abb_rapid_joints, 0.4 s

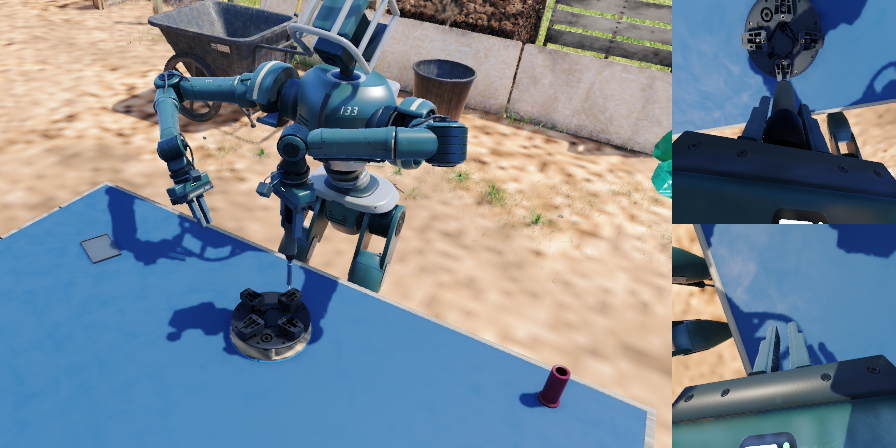R joints 62 77 -77 123 -83 60 -43, 357 -228 124, 4 48 -88, 99 -14 -3, 13. L joints 117 29 -106 102 -68 83 44, 431 94 278, 0 0 -100, -41 -91 0, 35. Torso joints 378. Base. Camera 1268 615 980, -74 -36 -57, -48 87 7
T_ROB_R: MoveAbsJ [61.7,77.4,-76.7,123.1,-82.6,59.9,-42.6], vmax, fine, tool0;
T_ROB_R: g_MoveTo 12.5;
T_ROB_L: MoveAbsJ [117.0,29.5,-106.4,102.4,-67.7,83.0,44.0], vmax, fine, tool0;
T_ROB_L: g_MoveTo 34.6;
Set_torso [377.9];
Set_base [0.0,0.0,0.0];

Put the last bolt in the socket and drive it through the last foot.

T_ROB_R: MoveAbsJ [68.7,76.4,-75.7,129.7,-95.1,84.1,-27.6], vmax, fine, tool0;
T_ROB_L: MoveAbsJ [114.1,29.9,-108.3,104.1,-71.0,80.0,44.9], vmax, fine, tool0;
T_ROB_L: g_MoveTo 0.2;
Set_base [0.0,0.2,0.0];
